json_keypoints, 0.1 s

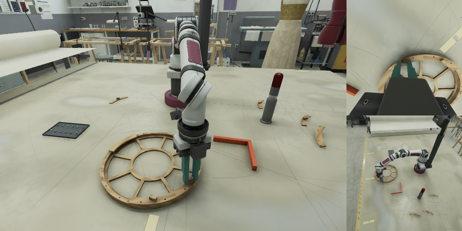R 543 113 37, 1 0 -100, 54 -84 0, 17. Camera 882 136 418, -85 -17 -49, -19 98 -1
{"arm": {"points": [541.9, 112.6, 156.5, 532.9, 128.5, 36.5, 552.7, 97.7, 36.6]}}

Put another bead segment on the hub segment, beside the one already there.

{"arm": {"points": [540.7, 112.1, 155.0, 536.2, 120.7, 34.9, 547.1, 103.9, 35.0]}}
